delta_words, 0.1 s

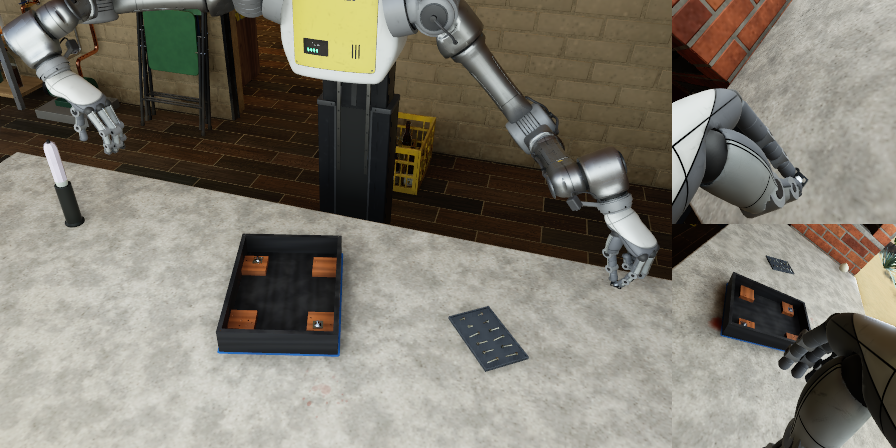R -497 570 1079, 0 100 0, 88 0 -47, 79, tips 11 4 134, 25 98 136, 6 99 136, -11 99 131. L 585 783 879, 1 100 0, -61 0 79, 0, tips 17 -41 134, 17 -59 135, 7 -47 78, -11 -43 69. Base. Camera 863, 0 59 81, 100 0 0

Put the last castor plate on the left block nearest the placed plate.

R right 0 tipaway 0 open 1t499500500i500500500m500500500r500500500 L left 50 up 8 near 5 cw 4t500499500i500501500m500500500r500500500 B500500500
